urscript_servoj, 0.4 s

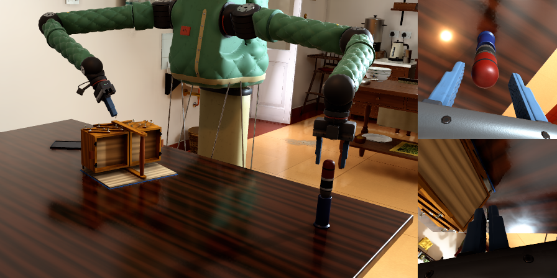R joints 81 46 -104 120 -92 42 91, 617 -17 173, -2 59 -81, -37 -76 -54, 6. L joints 64 82 -74 70 90 -79 2, 651 925 202, 0 0 -100, -26 97 0, 59. Torso joints 760. Camera 1954 1449 631, -78 -57 -27, -60 80 5
servoj([1.4122, 0.7952, -1.8074, 2.0867, -1.6136, 0.7270, 1.5830]) # right
rq_move(241) # right
servoj([1.1149, 1.4366, -1.2951, 1.2173, 1.5761, -1.3737, 0.0351]) # left
rq_move(118) # left
set_torso([0.760])

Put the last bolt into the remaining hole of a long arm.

servoj([1.4514, 0.6614, -1.7683, 2.0180, -1.3447, 0.8275, 1.9536]) # right
rq_move(255) # right
servoj([1.1190, 1.4398, -1.2926, 1.2224, 1.5745, -1.3796, 0.0377]) # left
set_torso([0.756])
